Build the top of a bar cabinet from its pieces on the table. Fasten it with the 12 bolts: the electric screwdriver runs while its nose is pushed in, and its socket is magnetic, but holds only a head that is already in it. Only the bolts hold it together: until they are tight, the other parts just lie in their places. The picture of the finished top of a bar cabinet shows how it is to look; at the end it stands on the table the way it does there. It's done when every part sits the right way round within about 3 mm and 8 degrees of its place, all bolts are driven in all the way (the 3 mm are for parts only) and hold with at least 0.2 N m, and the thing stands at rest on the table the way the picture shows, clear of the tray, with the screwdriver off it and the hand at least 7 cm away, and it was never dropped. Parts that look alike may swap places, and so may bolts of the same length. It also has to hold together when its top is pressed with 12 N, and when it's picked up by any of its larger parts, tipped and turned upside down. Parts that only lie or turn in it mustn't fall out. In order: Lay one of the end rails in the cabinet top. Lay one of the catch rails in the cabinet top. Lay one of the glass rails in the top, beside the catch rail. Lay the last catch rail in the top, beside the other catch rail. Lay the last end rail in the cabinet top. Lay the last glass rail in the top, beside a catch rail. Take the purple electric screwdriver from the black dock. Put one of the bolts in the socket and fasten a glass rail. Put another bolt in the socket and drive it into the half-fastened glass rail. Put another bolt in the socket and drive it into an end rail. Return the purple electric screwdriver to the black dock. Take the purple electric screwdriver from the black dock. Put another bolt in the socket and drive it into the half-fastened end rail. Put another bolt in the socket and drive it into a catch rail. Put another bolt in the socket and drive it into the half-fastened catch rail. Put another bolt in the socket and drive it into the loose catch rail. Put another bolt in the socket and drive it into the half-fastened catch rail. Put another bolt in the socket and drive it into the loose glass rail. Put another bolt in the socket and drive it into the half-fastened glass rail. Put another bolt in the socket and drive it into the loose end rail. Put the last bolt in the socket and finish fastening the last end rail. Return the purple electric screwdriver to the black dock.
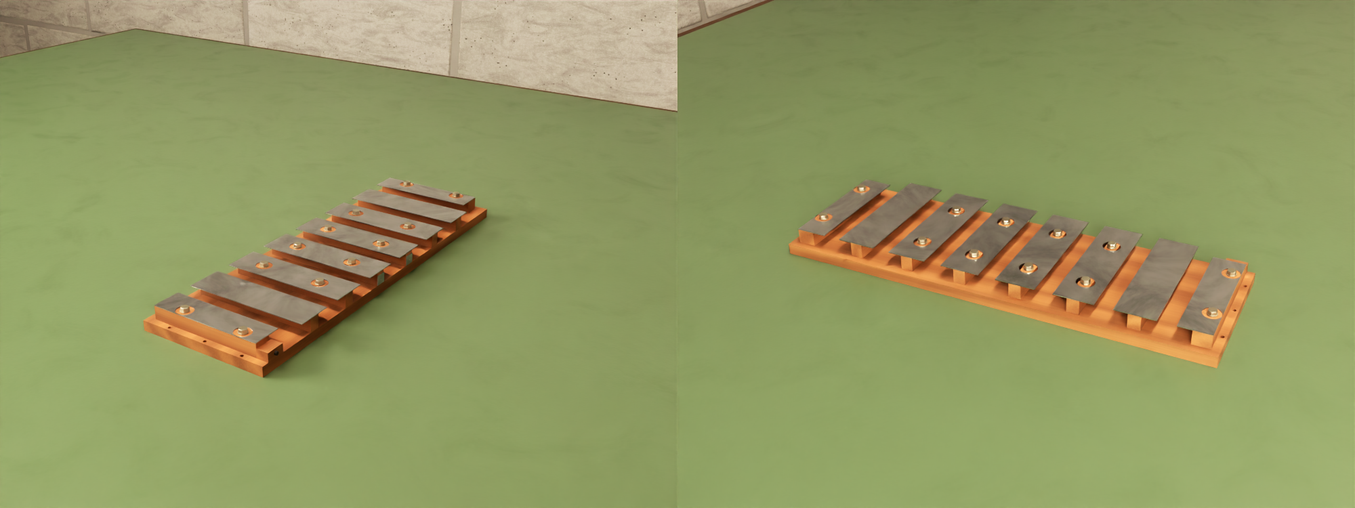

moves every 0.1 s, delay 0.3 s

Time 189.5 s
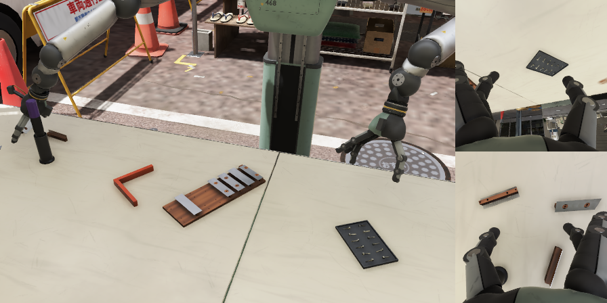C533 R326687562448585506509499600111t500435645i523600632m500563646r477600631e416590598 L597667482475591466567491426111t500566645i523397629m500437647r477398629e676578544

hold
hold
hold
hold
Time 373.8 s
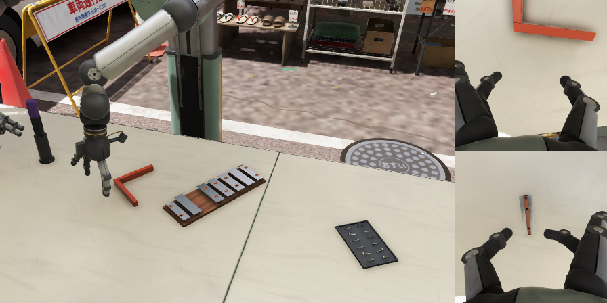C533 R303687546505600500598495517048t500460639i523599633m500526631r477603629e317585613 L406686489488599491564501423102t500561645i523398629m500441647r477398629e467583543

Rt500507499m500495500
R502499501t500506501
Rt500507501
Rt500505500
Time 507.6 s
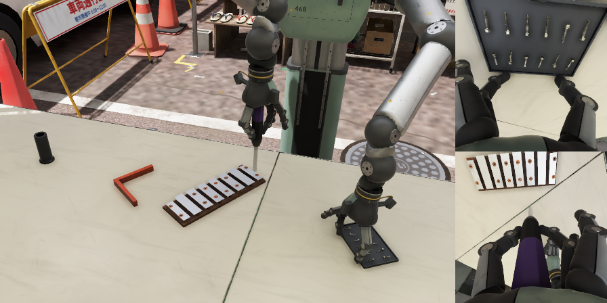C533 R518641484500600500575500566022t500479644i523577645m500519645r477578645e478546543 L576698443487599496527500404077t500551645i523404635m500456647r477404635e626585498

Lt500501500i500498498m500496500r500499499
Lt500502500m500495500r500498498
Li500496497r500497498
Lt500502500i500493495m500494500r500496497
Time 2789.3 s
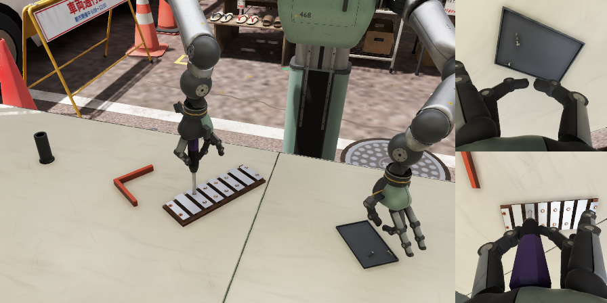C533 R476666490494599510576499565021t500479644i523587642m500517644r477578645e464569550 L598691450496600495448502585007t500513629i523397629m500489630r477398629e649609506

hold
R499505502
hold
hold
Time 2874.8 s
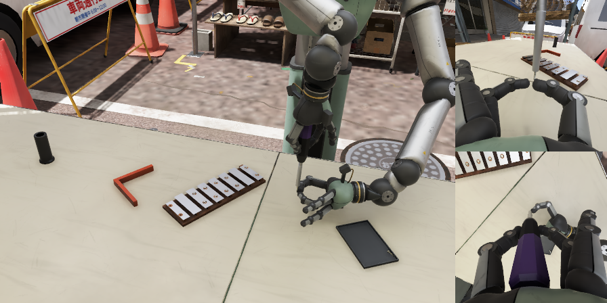C533 R547646475495599511582498557021t500478644i523587642m500517645r477578645e519550531 L547683475400500498498500600005t500512628i523400631m500489631r477402633e654636533

R493496502 L506499501i500498498
R485494502 L513499498497500497500
R477494503500499500500t500523490 L520497494494501493500
R468495503 L527493488491502486500e527478487
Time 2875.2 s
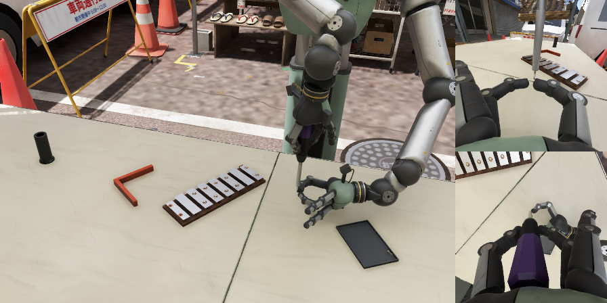C533 R546645475495599511582498557021t500478644i523587642m500517645r477578645e518550532 L548684475400500498498500600006t500512629i523399631m500489631r477397629e655635533

R461496502500499500500 L530490482487503480500
R455498502500499500500 L532486478483505475500
R453501503500498499500 L530484477481508472500
R450504504 L531481475480510470500
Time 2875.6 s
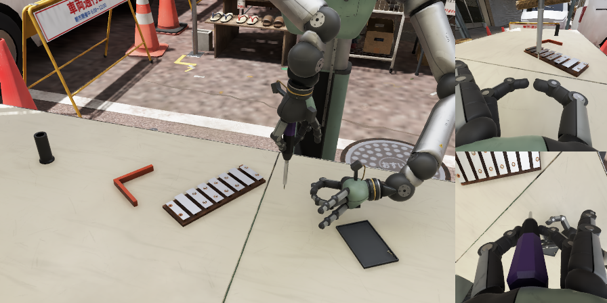C533 R533644475495599511582498558021t500478644i523587642m500517645r477578645e508547533 L559682469402520499502513599006t500513629i523399631m500489631r477397629e666627529

R449505504499498500500e477500507 L532480475482513469500
R451506505 L531482475484515469500e487451466
R452506505500498500500 L530484474485517470500
R450506504500498500500e480511504 L530484473487519470500
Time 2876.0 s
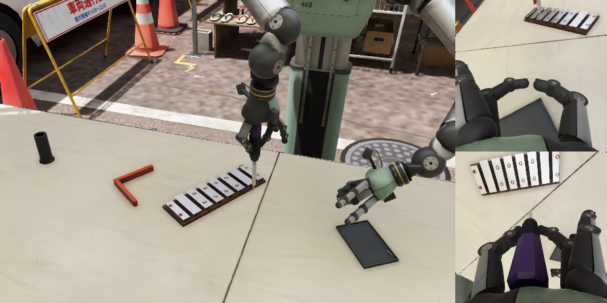C533 R511646475495599511580497560021t500478644i523587642m500517645r477578645e495547536 L574676458421561501527534590006t500513629i523399631m500489631r477397629e673607517

R450507505500498500500 L530486474490520469500
R449507505500498500500 L528485474492521469500
R452506505499498500500e486515504 L525488478495521471500e431462479
R456504506499498500500 L521490482497518476500
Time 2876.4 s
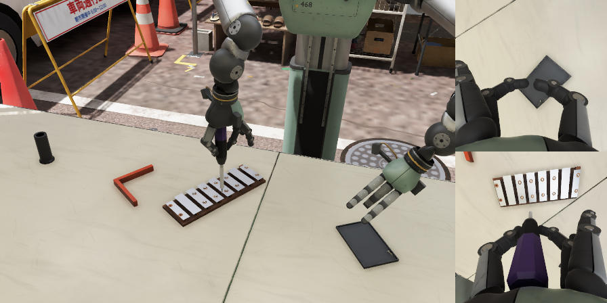C533 R490649476495599511578497562021t500478644i523587642m500517645r477578645e485549539 L589670446456590504565529570006t500513629i523399631m500489631r477397629e661587504

R457505507 L518493485498514482500e438482495
R463505504500499501500m500466481e497517498 L511498493499509488500
R471507503500499501500 L505501497499504494500
R481508502
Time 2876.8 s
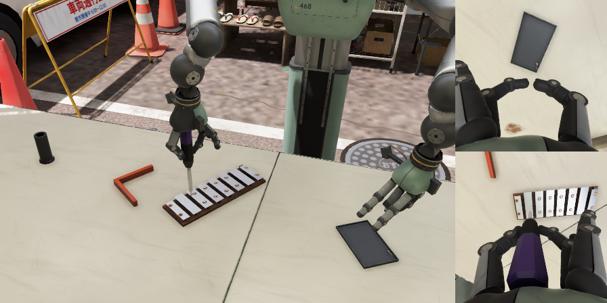C533 R469653477495599510576497565021t500478644i523587642m500517645r477578645e478553542 L600667437491599507587504549006t500513629i523399631m500489631r477397629e636574498

R490509501 L501501503500501499500
R497508501
R500505502
R501502502499499500500
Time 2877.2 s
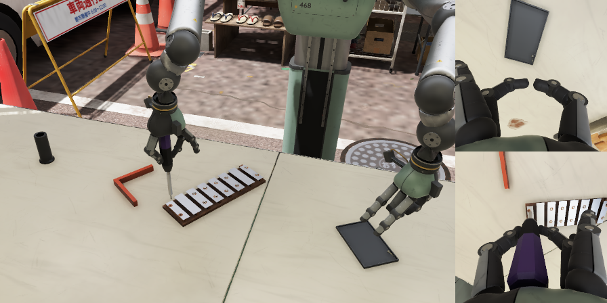C533 R459657477495599510576497565021t500478644i523587642m500517645r477578645e478560541 L602667435497600506589500545006t500513629i523399631m500489631r477397629e630574498

hold
R501499502500500500500
R501499502
L501500503
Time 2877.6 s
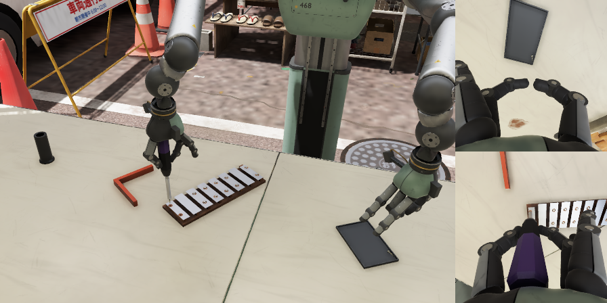C533 R459659477495599510575497566021t500478644i523587642m500517645r477578645e477561541 L601667436497600506590500545006t500513629i523399631m500489631r477397629e630574498

hold
hold
hold
hold
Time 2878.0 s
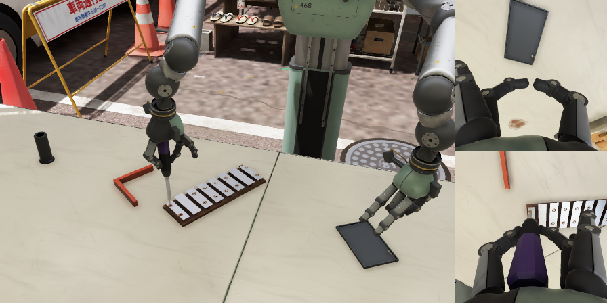C533 R459660477495599510575497566021t500478644i523587642m500517645r477578645e478561541 L601668436497600506590500545006t500513629i523399631m500489631r477397629e629574498

hold
hold
hold
hold
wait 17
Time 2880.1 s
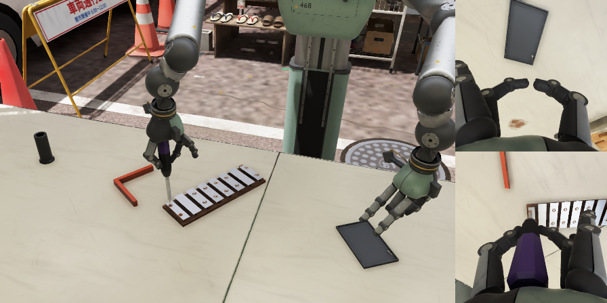C533 R459660477495599510575497566021t500478644i523587642m500517645r477578645e478561541 L601668436497600506589500545006t500513629i523399631m500489631r477397629e629574498

hold
hold
hold
hold
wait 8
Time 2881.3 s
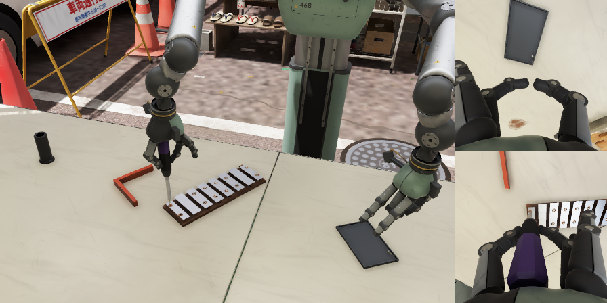C533 R459660477495599510575497566021t500478644i523587642m500517645r477578645e478561541 L601668436497600506589500545006t500513629i523399631m500489631r477397629e629574498

Rm500467481
hold
hold
hold
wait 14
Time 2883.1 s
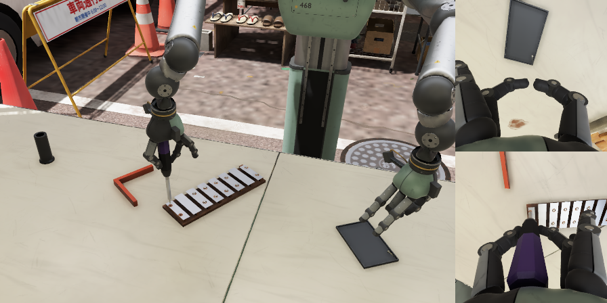C533 R459660477495599510575497566021t500478644i523587642m500517645r477578645e478561541 L601668436497600506589500545006t500513629i523399631m500489631r477397629e629574498

hold
hold
hold
hold
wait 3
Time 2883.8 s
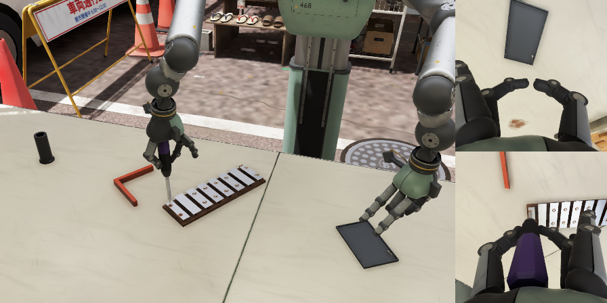C533 R459660477495599510575497566021t500478644i523587642m500517645r477578645e478561541 L601668436497600506589500545006t500513629i523399631m500489631r477397629e629574498

hold
hold
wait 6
Rm500467482
hold
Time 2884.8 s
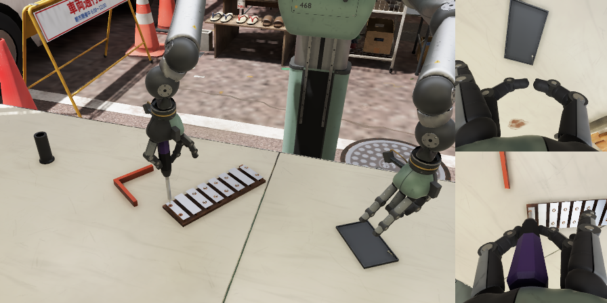C533 R459660477495599510575497566021t500478644i523587642m500517645r477578645e478561541 L601668436497600506589500545006t500513629i523399631m500489631r477397629e629574498

hold
hold
hold
hold
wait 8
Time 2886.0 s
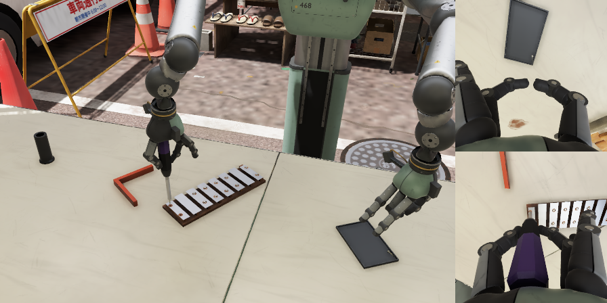C533 R459660477495599510575497566021t500478644i523587642m500517645r477578645e478561541 L601668436497600506589500545006t500513629i523399631m500489631r477397629e629574498

hold
hold
hold
hold
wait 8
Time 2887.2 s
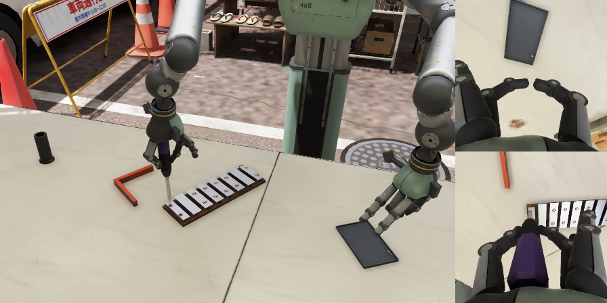C533 R459660477495599510575497566021t500478644i523587642m500517645r477578645e478561541 L601668436497600506589500545006t500513629i523399631m500489631r477397629e629574498

hold
hold
hold
hold
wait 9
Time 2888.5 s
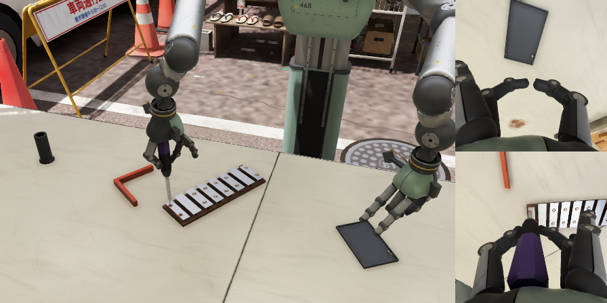C533 R459660477495599510575497566021t500478644i523587642m500517645r477578645e478561541 L601668436497600506589500545006t500513629i523399631m500489631r477397629e629574498

hold
hold
hold
hold
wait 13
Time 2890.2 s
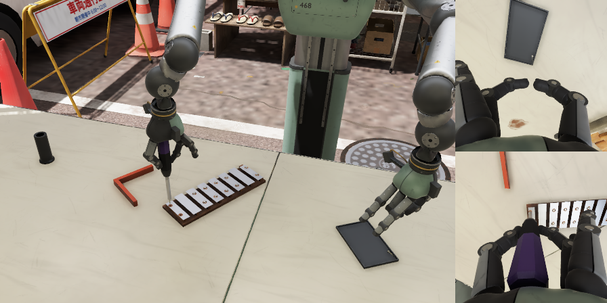C533 R459660477495599510575497566021t500478644i523587642m500517645r477578645e478561541 L601668436497600506589500545006t500513629i523399631m500489631r477397629e629574498

hold
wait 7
Rt500524490
hold
hold
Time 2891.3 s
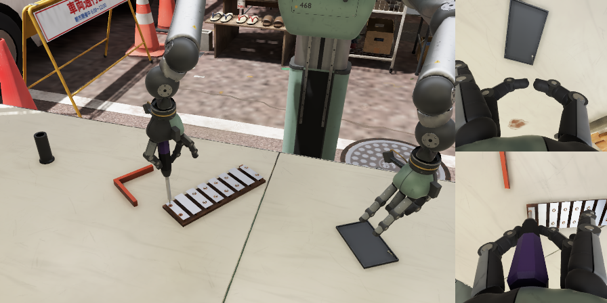C533 R459660477495599510575497566021t500478644i523587642m500517645r477578645e478561541 L601668436497600506589500545006t500513629i523399631m500489631r477397629e629574498

hold
hold
hold
hold
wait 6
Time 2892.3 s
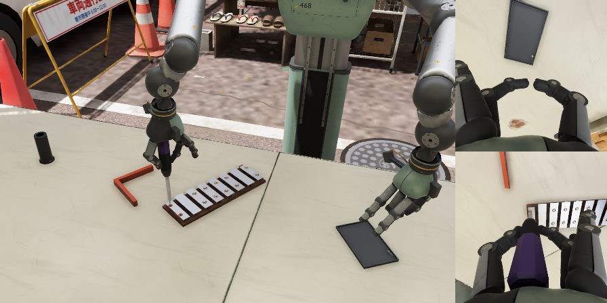C533 R459660477495599510575497566021t500479644i523587642m500517645r477578645e478561541 L601668436497600506589500545006t500513629i523399631m500489631r477397629e629574498

hold
hold
hold
hold
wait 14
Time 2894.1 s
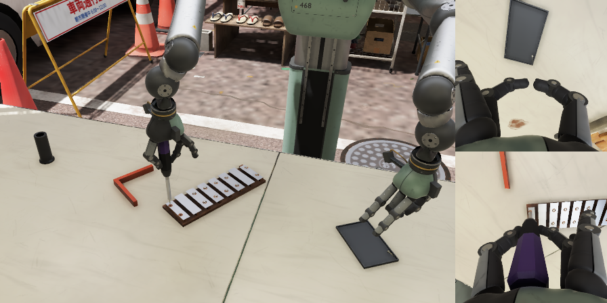C533 R459660477495599510575497566021t500479644i523587642m500517645r477578645e478561541 L601668436497600506589500545006t500513629i523399631m500489631r477397629e629574498

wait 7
R501499502
R502500501
R502501501
R501500501
